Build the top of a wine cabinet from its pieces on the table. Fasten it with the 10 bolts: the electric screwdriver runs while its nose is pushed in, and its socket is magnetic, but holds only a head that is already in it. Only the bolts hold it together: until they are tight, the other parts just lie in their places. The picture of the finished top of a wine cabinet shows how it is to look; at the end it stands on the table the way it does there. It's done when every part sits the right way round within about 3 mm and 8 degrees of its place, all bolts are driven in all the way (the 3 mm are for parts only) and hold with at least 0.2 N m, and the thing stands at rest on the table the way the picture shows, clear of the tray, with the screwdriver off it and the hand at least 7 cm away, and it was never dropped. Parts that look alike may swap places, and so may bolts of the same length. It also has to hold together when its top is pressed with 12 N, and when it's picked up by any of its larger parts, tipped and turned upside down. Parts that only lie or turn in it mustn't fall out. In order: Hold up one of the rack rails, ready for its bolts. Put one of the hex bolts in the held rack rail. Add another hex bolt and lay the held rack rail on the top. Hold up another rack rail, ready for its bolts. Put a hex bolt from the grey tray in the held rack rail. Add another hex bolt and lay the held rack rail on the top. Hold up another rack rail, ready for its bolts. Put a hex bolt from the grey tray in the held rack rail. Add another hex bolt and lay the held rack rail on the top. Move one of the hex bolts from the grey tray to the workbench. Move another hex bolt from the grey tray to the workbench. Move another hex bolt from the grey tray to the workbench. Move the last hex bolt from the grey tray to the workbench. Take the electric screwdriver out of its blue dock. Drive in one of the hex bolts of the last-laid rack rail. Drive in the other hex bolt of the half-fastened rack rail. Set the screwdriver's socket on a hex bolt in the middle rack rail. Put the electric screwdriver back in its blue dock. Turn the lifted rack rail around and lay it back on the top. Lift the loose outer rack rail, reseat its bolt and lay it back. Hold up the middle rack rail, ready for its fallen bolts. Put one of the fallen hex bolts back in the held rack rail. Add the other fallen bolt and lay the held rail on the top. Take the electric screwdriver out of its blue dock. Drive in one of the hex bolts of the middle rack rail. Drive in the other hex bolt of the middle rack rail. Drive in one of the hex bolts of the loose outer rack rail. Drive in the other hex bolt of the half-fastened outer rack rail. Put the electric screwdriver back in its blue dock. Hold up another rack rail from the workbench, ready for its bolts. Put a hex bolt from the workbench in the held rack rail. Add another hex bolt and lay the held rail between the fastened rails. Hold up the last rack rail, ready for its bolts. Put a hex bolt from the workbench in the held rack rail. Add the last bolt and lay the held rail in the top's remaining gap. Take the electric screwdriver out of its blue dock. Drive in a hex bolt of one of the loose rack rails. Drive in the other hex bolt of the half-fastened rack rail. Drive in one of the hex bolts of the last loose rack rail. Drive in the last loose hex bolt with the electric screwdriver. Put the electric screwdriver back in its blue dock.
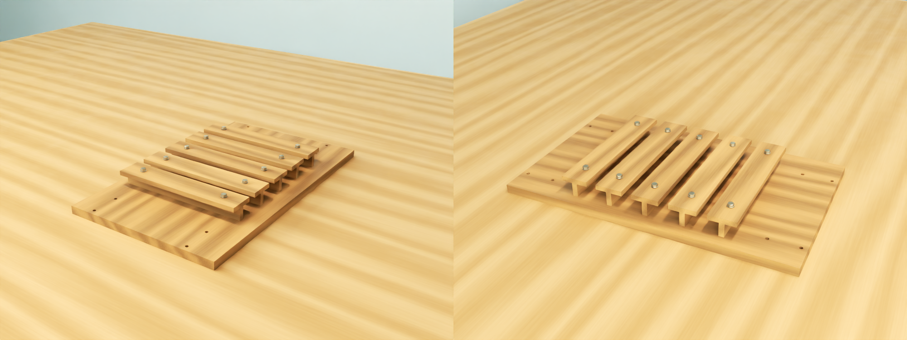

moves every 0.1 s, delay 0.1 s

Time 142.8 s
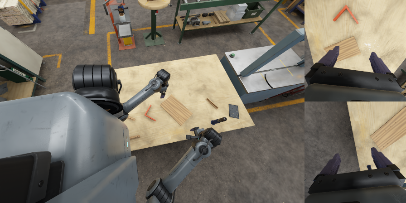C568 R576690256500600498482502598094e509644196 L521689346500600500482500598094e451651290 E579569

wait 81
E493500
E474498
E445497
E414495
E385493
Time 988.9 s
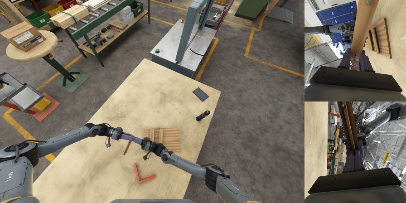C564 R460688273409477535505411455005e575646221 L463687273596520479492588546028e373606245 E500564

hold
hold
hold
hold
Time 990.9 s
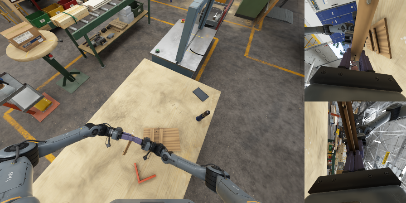C564 R460688273409477535505411455005e575646221 L463687273596520479492588546028e373606245 E500564

hold
hold
hold
R493496503
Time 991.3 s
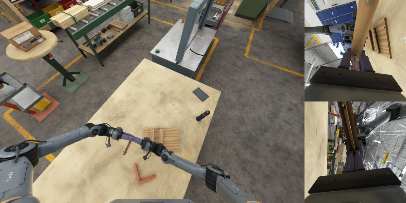C564 R460688273409477535505411455005e575646221 L464687273596520479492588546028e373606245 E500564

hold
hold
hold
hold
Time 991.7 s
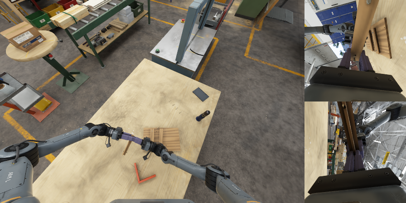C564 R460688273409477535505411455005e575646221 L463687273596520479492588546028e373606245 E500564

hold
hold
hold
hold
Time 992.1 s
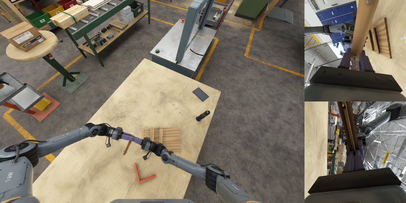C564 R460688273409477535505411455005e575646221 L464687273596520479492588546028e373606245 E500564

hold
hold
hold
hold
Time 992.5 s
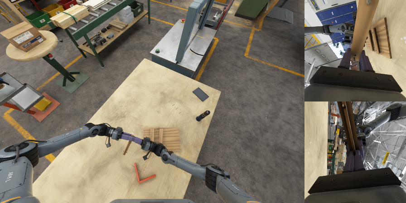C564 R460688273409477535505411455005e575646221 L464687273596520479492588546028e373606245 E500564

hold
hold
hold
hold
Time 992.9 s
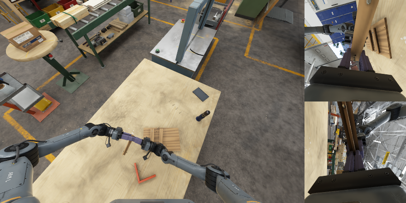C564 R460688273409477535505411455005e575646221 L464687273596520479492588546028e373606245 E500564

hold
hold
hold
hold
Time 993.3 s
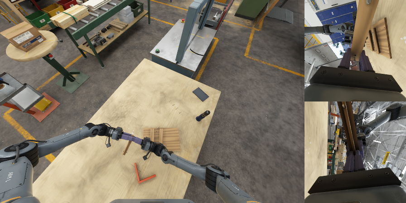C564 R460688273409477535505411455005e575646221 L464687273596520479492588546028e373606245 E500564

hold
hold
hold
hold
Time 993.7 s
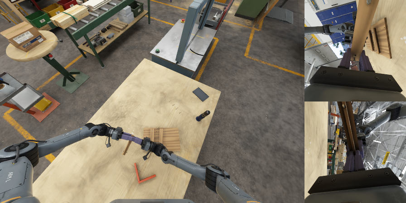C564 R460688273409477535505411455005e575646221 L464687273596520479492588546028e373606245 E500564

hold
hold
hold
hold
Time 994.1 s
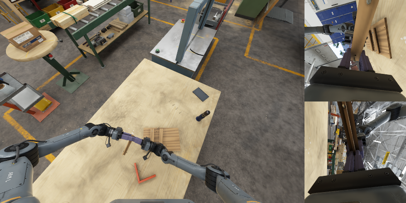C564 R460688273409477535505411455005e575646221 L464687273596520479492588546028e373606245 E500564

hold
hold
hold
hold
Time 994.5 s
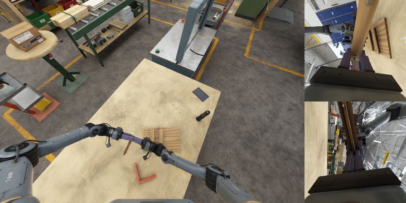C564 R460688273409477535505411455005e575646221 L464687273596520479492588546028e373606245 E500564

hold
hold
hold
hold
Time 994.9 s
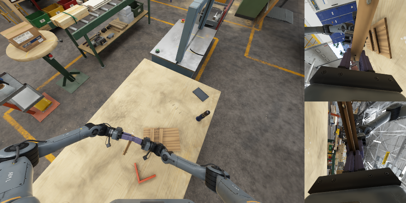C564 R460688273409477535505411455005e575646221 L464687273596520479492588546028e373606245 E500564

hold
hold
hold
hold
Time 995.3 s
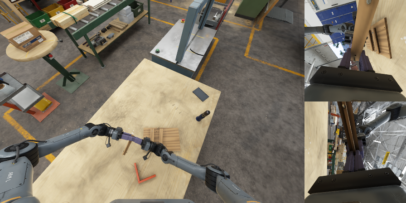C564 R460688273409477535505411455005e575646221 L464687273596520479492588546028e373606245 E500564

hold
hold
hold
hold
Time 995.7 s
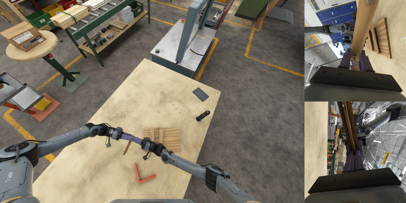C564 R460688273409477535505411455005e575646221 L464687273596520479492588546028e373606245 E500564

hold
hold
hold
hold
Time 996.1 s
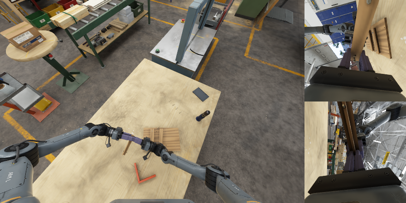C564 R460688273409477535505411455005e575646221 L464687273596520479492588546028e373606245 E500564

hold
hold
hold
hold
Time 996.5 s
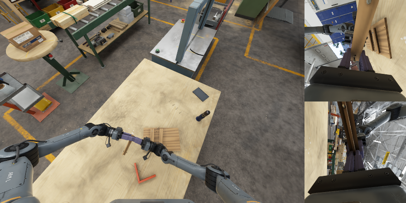C564 R460688273409477535505411455005e575646221 L464687273596520479492588546028e373606245 E500564

hold
hold
hold
hold
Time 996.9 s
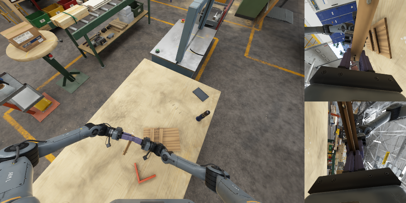C564 R460688273409477535505411455005e575646221 L464687273596520479492588546028e373606245 E500564

hold
hold
hold
R493496503500501501500
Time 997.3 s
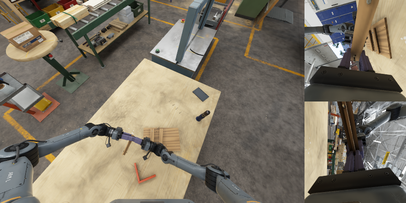C564 R460688273409477535505411455005e575646221 L464687273596520479492588546028e373606245 E500564

hold
R493495503500501501500
R493495504500501502500
R492495504501501502500
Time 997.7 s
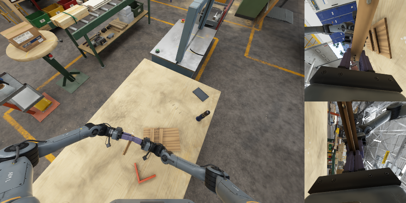C564 R460688274410476536505411455005e574647220 L464687273596520479492588546028e373605245 E500564

R492495504501501501500
R492495504500501501500
hold
hold
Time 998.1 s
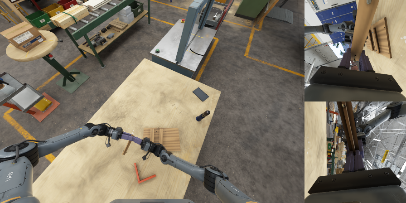C564 R460688274411475537506411455006e573647220 L463687273596520479492588546028e373605245 E500564

hold
hold
hold
hold
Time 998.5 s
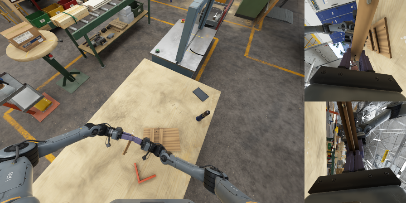C564 R460688274411475537506411455005e573647220 L463687273596520479492588546028e373605245 E500564

hold
hold
hold
hold
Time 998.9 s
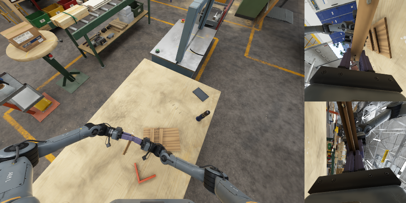C564 R460688274411475537506411455005e573647220 L463687273596520479492588546028e373605245 E500564

hold
hold
hold
hold
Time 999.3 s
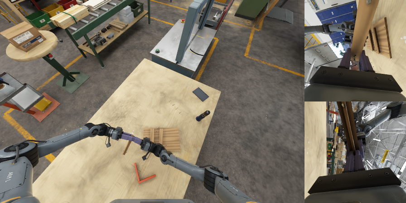C564 R460688274411475537506411455005e573647220 L463687273596520479492588546028e373605245 E500564

hold
hold
hold
hold
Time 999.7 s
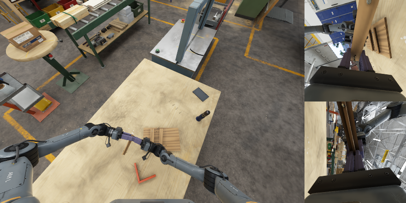C564 R460688274411475537506411455006e573647220 L463687273596520479492588546028e373605245 E500564

hold
hold
hold
hold
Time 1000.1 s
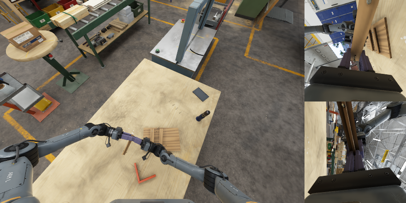C564 R460688274411475537506411455005e573647220 L463687273596520479492588546028e373605245 E500564

hold
hold
hold
hold
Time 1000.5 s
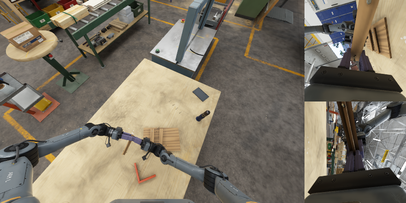C564 R460688274411475537506411455005e573647220 L463687273596520479492588546028e373605245 E500564

hold
hold
hold
hold
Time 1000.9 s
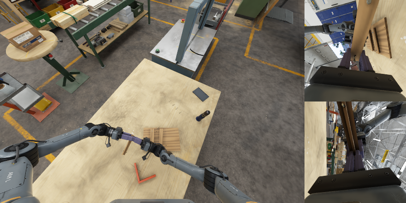C564 R460688274411475537506411455005e573647220 L463687273596520479492588546028e373605245 E500564

hold
hold
hold
hold
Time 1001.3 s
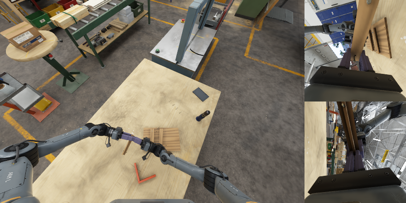C564 R460688274411475537506411455005e573647220 L463687273596520479492588546028e373605245 E500564

hold
hold
hold
hold
